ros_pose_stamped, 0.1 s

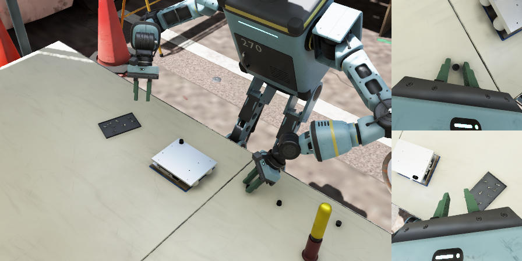R 508 -257 145, 46 33 -82, 57 -82 0, 35. L 493 242 17, 44 -37 -82, -64 -76 -1, 30. Base. Camera 1340 746 1136, -56 -49 -67, -66 75 0
right_pose: {position: {x: 0.5080, y: -0.2572, z: 0.1451}, orientation: {x: -0.911, y: -0.286, z: -0.283, w: 0.091}}
right_gripper: {position: 0.0345}
left_pose: {position: {x: 0.4927, y: 0.2416, z: 0.0167}, orientation: {x: 0.895, y: -0.328, z: 0.286, w: 0.101}}
left_gripper: {position: 0.0298}
base: {forward: 0.0000, left: 0.0000, turn_left: 0.000}

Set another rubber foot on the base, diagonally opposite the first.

right_pose: {position: {x: 0.5080, y: -0.2572, z: 0.1449}, orientation: {x: -0.911, y: -0.286, z: -0.283, w: 0.091}}
left_pose: {position: {x: 0.4926, y: 0.2417, z: 0.0168}, orientation: {x: 0.895, y: -0.328, z: 0.285, w: 0.101}}
left_gripper: {position: 0.0108}
